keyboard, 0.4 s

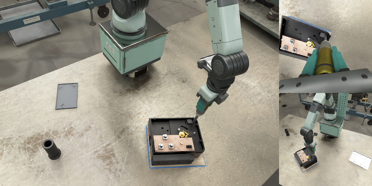R 284 613 423, 3 100 7, 82 -6 57, 34. Camera 829, 6 80 60, 100 -8 0

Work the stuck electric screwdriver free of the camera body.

> x10
